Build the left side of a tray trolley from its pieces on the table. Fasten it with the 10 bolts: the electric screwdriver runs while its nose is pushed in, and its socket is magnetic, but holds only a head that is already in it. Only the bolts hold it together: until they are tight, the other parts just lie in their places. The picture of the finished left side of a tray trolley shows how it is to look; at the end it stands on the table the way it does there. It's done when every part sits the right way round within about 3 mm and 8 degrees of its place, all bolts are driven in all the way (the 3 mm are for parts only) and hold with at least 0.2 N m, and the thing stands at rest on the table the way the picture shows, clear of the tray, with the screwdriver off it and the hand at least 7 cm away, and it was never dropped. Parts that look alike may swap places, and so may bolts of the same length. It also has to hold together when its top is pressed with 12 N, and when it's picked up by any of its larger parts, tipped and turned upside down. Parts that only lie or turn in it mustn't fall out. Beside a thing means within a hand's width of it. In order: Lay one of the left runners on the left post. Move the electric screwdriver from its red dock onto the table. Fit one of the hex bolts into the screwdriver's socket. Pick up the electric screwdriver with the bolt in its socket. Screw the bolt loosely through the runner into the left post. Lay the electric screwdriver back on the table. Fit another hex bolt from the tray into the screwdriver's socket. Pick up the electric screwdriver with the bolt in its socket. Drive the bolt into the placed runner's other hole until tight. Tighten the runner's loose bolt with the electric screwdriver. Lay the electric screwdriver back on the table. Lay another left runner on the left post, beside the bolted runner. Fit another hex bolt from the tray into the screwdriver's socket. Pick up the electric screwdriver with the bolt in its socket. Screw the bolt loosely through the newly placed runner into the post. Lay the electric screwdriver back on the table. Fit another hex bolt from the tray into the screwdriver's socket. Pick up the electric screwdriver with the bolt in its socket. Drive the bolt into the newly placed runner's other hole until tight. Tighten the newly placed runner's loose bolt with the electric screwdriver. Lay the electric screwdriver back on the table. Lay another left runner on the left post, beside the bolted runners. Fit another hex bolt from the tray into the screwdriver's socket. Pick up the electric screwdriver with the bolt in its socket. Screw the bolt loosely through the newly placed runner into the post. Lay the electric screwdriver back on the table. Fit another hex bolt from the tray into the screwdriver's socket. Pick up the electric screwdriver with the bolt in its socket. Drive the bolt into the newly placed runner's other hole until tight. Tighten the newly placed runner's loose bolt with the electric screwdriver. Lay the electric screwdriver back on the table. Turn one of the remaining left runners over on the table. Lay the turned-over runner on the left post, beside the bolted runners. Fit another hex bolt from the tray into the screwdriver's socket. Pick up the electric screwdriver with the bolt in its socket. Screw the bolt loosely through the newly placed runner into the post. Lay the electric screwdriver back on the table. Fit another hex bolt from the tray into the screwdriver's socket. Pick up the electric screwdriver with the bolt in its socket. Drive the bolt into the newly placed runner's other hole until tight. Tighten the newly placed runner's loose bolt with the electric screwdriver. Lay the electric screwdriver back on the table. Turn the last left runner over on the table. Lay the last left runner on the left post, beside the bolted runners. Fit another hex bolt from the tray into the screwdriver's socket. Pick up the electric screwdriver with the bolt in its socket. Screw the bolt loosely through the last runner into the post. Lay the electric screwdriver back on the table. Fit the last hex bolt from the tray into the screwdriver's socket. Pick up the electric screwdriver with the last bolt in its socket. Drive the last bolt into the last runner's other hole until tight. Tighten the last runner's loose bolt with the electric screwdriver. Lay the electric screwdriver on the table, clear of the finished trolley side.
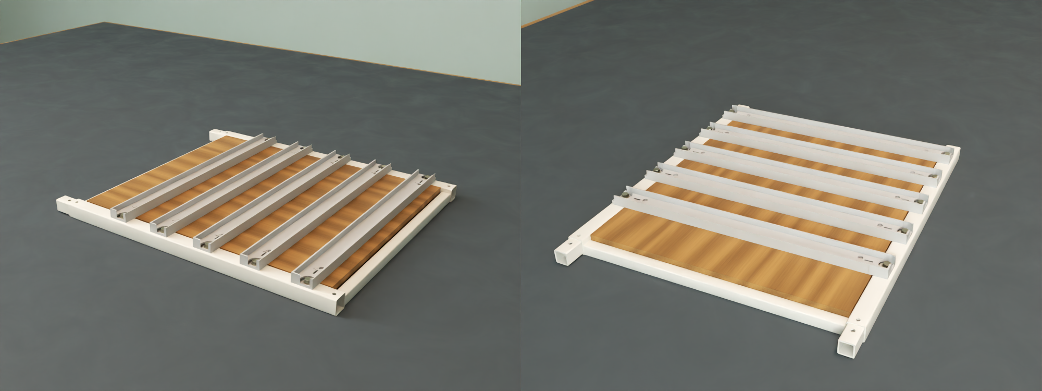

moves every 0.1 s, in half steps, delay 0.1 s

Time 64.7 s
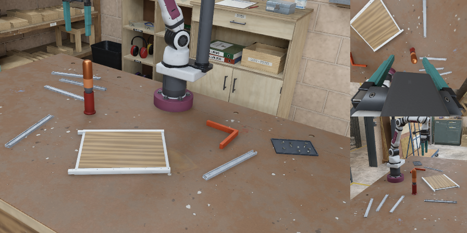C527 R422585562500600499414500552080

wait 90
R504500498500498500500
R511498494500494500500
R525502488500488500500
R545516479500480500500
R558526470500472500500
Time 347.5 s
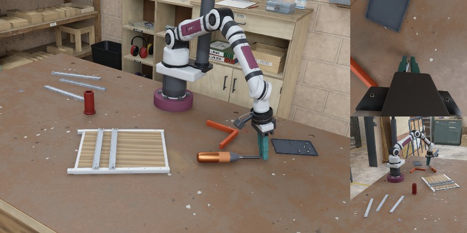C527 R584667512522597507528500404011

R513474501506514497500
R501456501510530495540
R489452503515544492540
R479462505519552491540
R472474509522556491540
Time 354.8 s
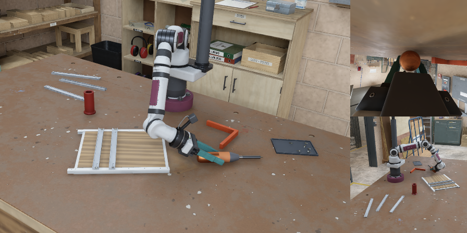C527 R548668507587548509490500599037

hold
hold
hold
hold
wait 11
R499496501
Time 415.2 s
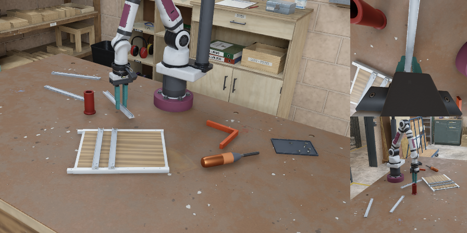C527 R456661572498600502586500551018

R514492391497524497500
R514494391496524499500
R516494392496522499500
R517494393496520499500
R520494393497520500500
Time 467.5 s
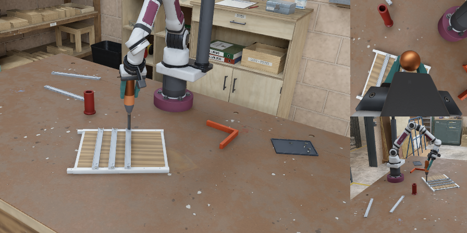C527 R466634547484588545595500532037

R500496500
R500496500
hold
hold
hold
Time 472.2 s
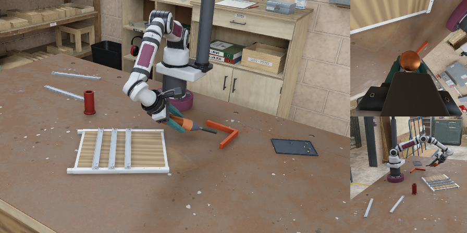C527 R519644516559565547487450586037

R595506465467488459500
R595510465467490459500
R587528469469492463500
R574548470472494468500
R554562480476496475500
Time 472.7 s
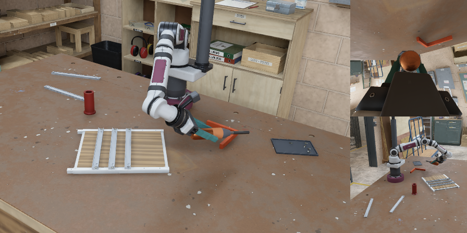C527 R543650508576553538465484592036

R534570487482500481500
R515564492488502489500
R504552496493502493500
R501536499
R500522500
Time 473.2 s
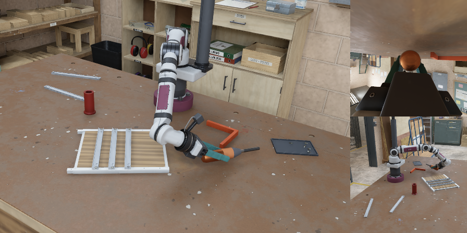C527 R550666505582547533463500593037

R499512501
hold
R500500500
R500502500500500500518
hold
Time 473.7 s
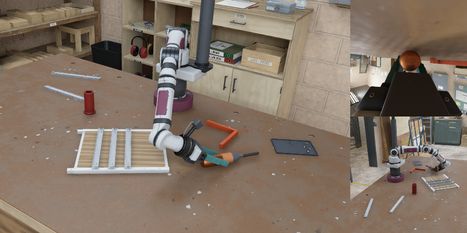C527 R550668505582548532463500593037

R500500500
hold
hold
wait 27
R500496500
R500488500
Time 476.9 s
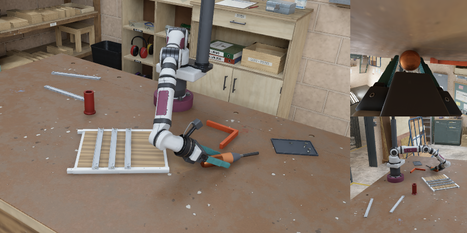C527 R550668505582548532463500593055

R501472501
R503450500503500503500
R513436504506500511500
R533438514512500522500
R553452525515502533460
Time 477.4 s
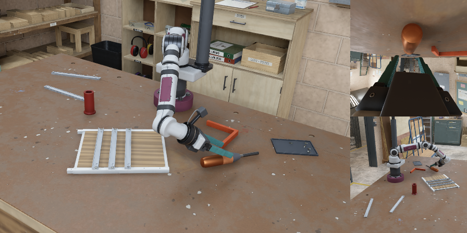C527 R553655507578553534464493593055

R566474532517506540460
R571492536517508543460
R569502537514510543500
R566504534509512544469
R564504535506514544500
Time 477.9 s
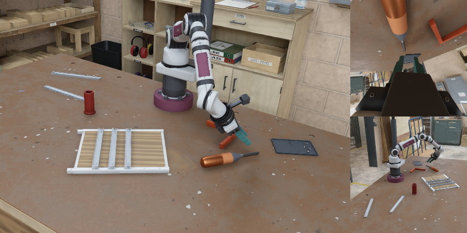C527 R571653516555575537480469593015

R564504537504516542500
R562504539500520541500
R561504537497520538500
R561504537493522537500
R561502537490522534500
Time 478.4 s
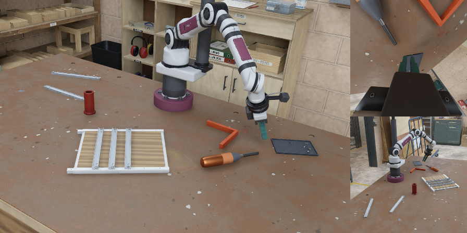C527 R588654526529591529509468594009

R558502540488524533500
R558502540486524530500
R560504545483524528500
R560508545481524523500
R555518546481522518500
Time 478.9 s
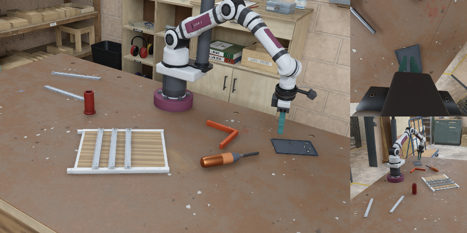C527 R604655538507599511536487593009

R548528539482520513500
R532538527486514509500
R517540514493508504500
R506530505496504502500
R501518501
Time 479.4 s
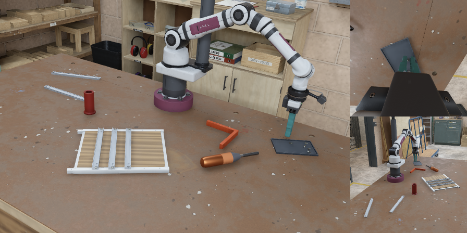C527 R612664544499600500546500589009

hold
hold
hold
hold
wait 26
R500502500500502500503
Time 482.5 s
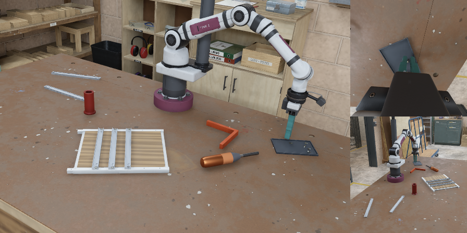C527 R611665544499600500546500589009

R501506499500506500503
R506510497500510500503
R508516497500512500497
R508520497500512500500
R506518497500508500500
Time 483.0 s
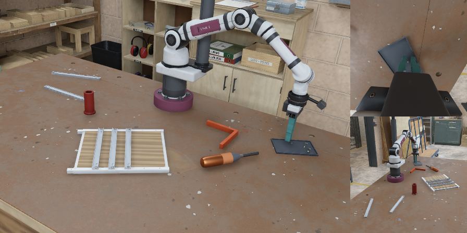C527 R613668544499600500554500584012

R504514498500504500505
R501508499
R500504500
hold
R500502500
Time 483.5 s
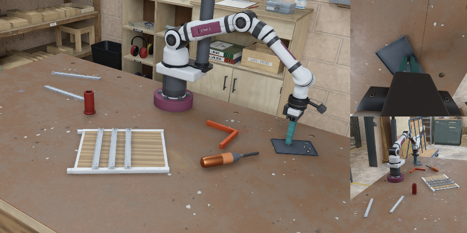C527 R613670543499600500555500583007

R500500500500500500493
R500500500
hold
hold
hold
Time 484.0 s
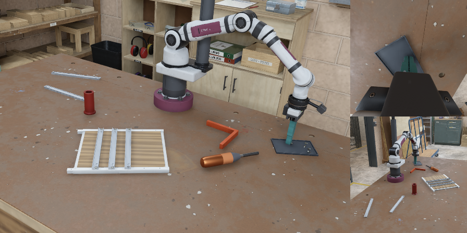C527 R613670543499600500555500583001

hold
hold
hold
hold
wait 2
R500496500
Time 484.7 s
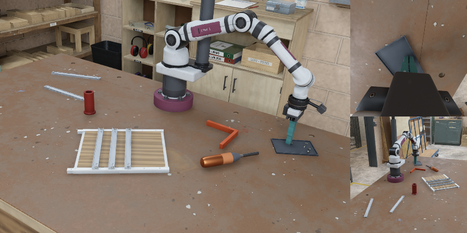C527 R613670543499600500555500583002

R500486500
R499480499500490500500
R494478495500472500500
R487482491500456500500
R484488488501446501500
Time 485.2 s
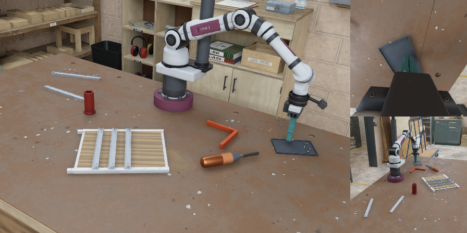C527 R612666542499600500539500592002

R485494486501442501500
R484498488500442500500
R484498488500442500500
R484496488500442500500
R487496488500442500500
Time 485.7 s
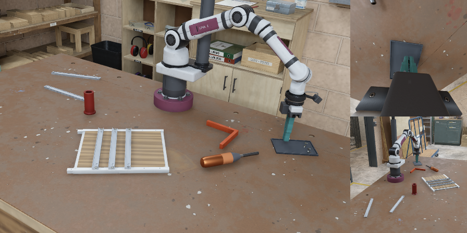C527 R608665539499600500485500599002

R487498488501442501500
R484500488501442501500
R484500488500442500500
R487498491500442500500
R487498491500442500500
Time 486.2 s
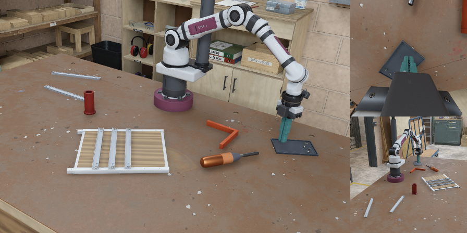C527 R604664535500600499436500577002

R487498488500440500500
R488496489501442501500
R488496489501442501500
R487498491500442500500
R487498491500442500500
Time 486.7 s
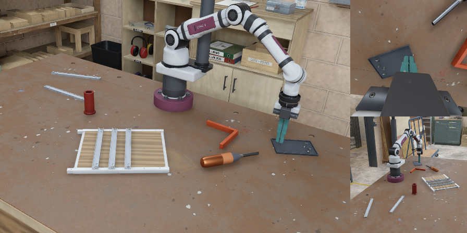C527 R601663532500600500405500532002

R487498491500442500500
R488498489500442500500
R488496489500442500500
R488496489500440500500
R485496489500442500500
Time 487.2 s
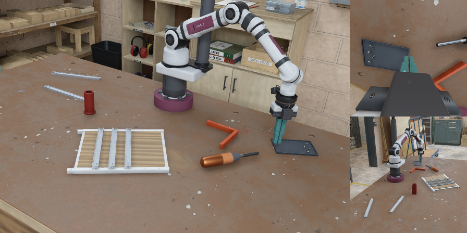C527 R598663530501600500402501478002

R485498489499442501500
R488498489500442503500
R488496489501442501500
R485496489500442500500
R485496489500442500500
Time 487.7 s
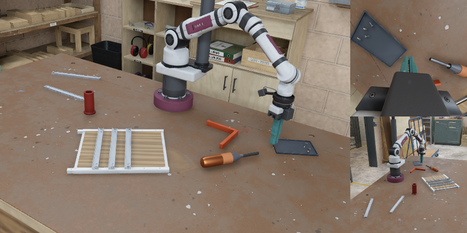C527 R594662527500600500428500430002

R485496489500442500500
R487496488500442500500
R487496488500440500500
R487496488500442500500
R485496486500442500500
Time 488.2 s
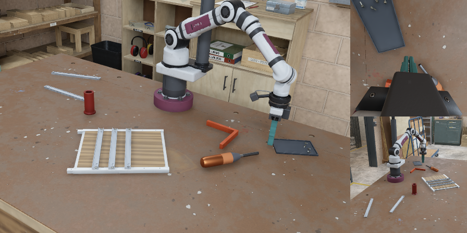C527 R590661524501600500475500403002

R484496488500442500500
R484498488500442500500
R484500488500446500500
R487504488499452501500
R490508490499460501500
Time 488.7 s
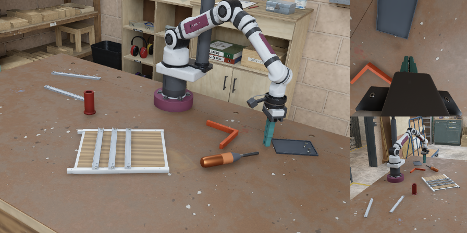C527 R586661521501600500526500403002

R494512495500476500500
R497510497500490500500
R499504499500496500500
R500500500
hold
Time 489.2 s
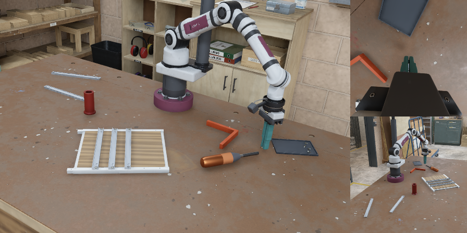C527 R585662520500600500537500407002

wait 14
R500504500
R499508499
R499512499
R499516499
R499516499
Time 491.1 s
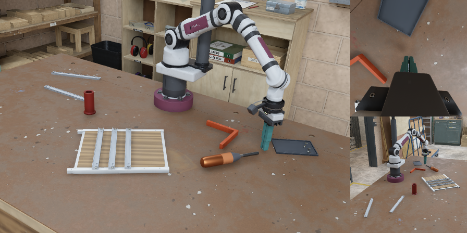C527 R585664520500600500537500407002

R499514499
R497510497
R494504497
R491502497
R494502497
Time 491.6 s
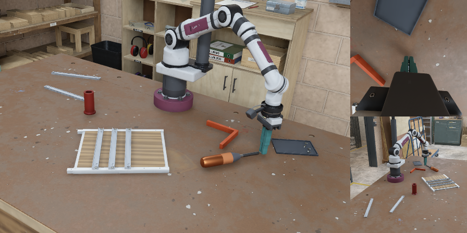C527 R584667519500600500537500407002

R496502499
R496504499
hold
R496504499
R496502499503500494500
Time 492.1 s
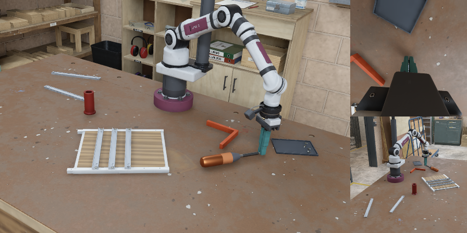C527 R584668519501600500537500407002

R496500499508500483500
R497496500512500476500
R497494500513500471500
R499496499509500476500
R499498499504500487500
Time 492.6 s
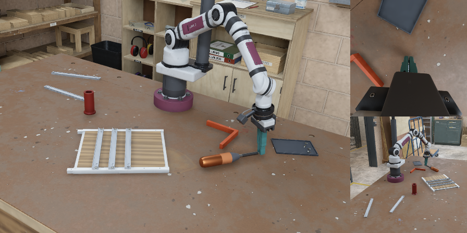C527 R583667519520598509537501407002

R499498499
hold
hold
hold
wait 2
R499500499
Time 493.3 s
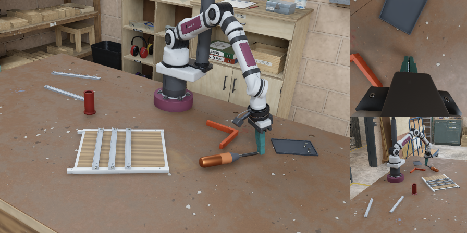C527 R583667519523597510537500407002

R500500494500502500500
R501500493500504500500
R503500491
R501500490499502501500
R500500492499504501500
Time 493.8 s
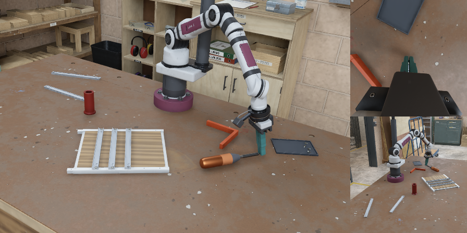C527 R584667517523597509535500406002

R501500493500504500500
R503500491
R503500491500504500500
R503500491
R503500491500502500500
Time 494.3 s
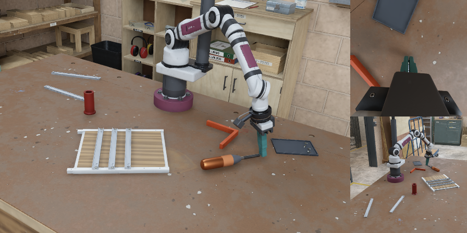C527 R584667515523597508532500405002

R501500493500502500500
R501500493500504500500
R501500490499504501500
R501500490499504501500
R501500493
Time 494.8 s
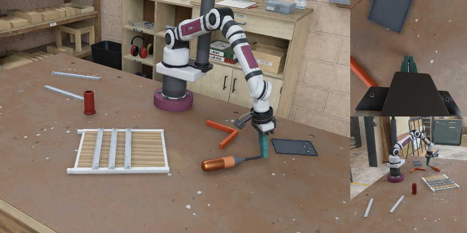C527 R585667513523597508530500404002

R501500493500502500500
R503500491500504500500
R501500493
hold
hold
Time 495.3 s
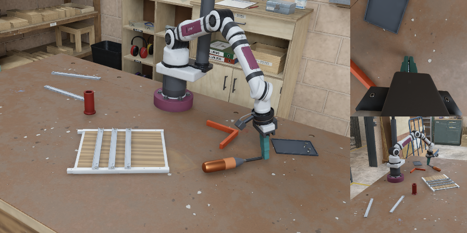C527 R585667511524597507528501404002

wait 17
R499502501500496500500
R497502506499486501500
R496502507499480501500
R495502509500486500500
R495502509500494500500
